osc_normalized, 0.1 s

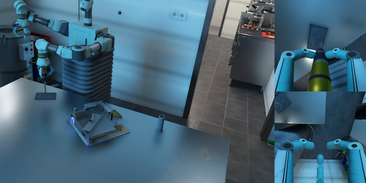R 356 -371 348, 0 0 -100, -34 -94 0, 36, tips 0 -26 133, 23 13 133, -22 13 133. L 467 -38 157, -2 3 -100, -9 -100 -3, 28, tips 0 22 132, 19 -11 132, -19 -11 132. Base. Camera 1734 1353 1025, -80 -39 -46, -49 86 11

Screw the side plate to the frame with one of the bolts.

[0.000, 0.000, 0.000, 0.000, 0.000, 0.000, 0.49, 0.000, 0.000, 0.000, 0.000, 0.000, 0.000, 0.000, 0.000, 0.000, 0.005, -0.004, -0.013, 0.000, 0.000, 0.000, 0.81, 0.000, 0.000, 0.000, 0.000, 0.000, 0.000, 0.000, 0.000, 0.000, 0.000, 0.000, 0.000]
